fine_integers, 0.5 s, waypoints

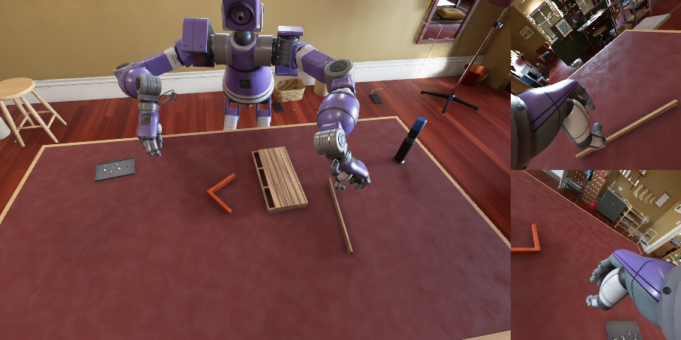R 512 -279 141, 0 0 -100, 100 0 0, 27, tips 15 26 125, 24 68 126, 7 68 126, -10 40 66. L 636 394 123, 0 0 -100, 11 -99 0, 18, tips 17 -24 106, 17 -71 108, 6 -43 74, -10 -40 66. Base. Camera 1196 110 789, -68 -3 -73, -6 100 2
51167,-27943,14120,-22229,-22156,39,2675,1493,2599,12459,2406,6781,12558,672,6767,12557,-982,4029,6554,63612,39381,12252,31327,1687,38,1827,1704,-2367,10609,1734,-7074,10777,626,-4314,7388,-982,-4049,6603,0,0,0

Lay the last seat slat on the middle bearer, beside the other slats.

51171,-27943,14123,-22229,-22156,46,2628,1491,2560,12452,2400,6707,12558,671,6772,12554,-986,4066,6508,63621,39404,12226,31324,1687,49,1832,1695,-2399,10608,1736,-7079,10773,627,-4330,7355,-980,-4049,6613,722,2727,-331
